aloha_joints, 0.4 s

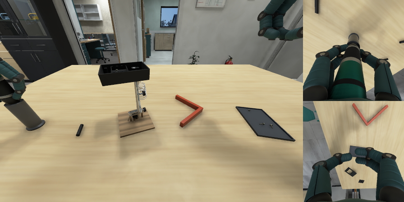R joints 73 68 -38 113 93 -109 60, 425 -254 257, -1 -2 -100, 100 -1 -1, 6, tips 0 -12 129, 12 11 131, -12 11 131. L joints 68 88 -66 103 93 -74 -29, 438 408 124, 2 -2 -100, -50 86 -3, 17, tips 0 18 145, 12 -19 146, -12 -13 146. Torso joints 467. Base. Head 0 35. Camera 196 0 273, 82 0 -58, 0 -100 0
[1.181, 1.544, -1.153, 1.793, 1.624, -1.284, -0.509, 0.13, 0.000, 0.018, 0.145, 0.012, -0.019, 0.146, -0.012, -0.013, 0.146, 1.266, 1.184, -0.661, 1.967, 1.617, -1.910, 1.043, 0.05, 0.000, -0.012, 0.129, 0.012, 0.011, 0.131, -0.012, 0.011, 0.131, 0.467, 0.000, 0.000, 0.000, 0.001, 0.613]

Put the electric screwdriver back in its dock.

[1.181, 1.541, -1.153, 1.788, 1.623, -1.284, -0.511, 0.15, 0.000, 0.020, 0.145, 0.012, -0.021, 0.147, -0.012, -0.016, 0.146, 1.266, 1.184, -0.662, 1.966, 1.616, -1.910, 1.043, 0.05, 0.000, -0.012, 0.129, 0.012, 0.011, 0.131, -0.012, 0.012, 0.131, 0.467, 0.000, 0.000, 0.000, 0.001, 0.612]
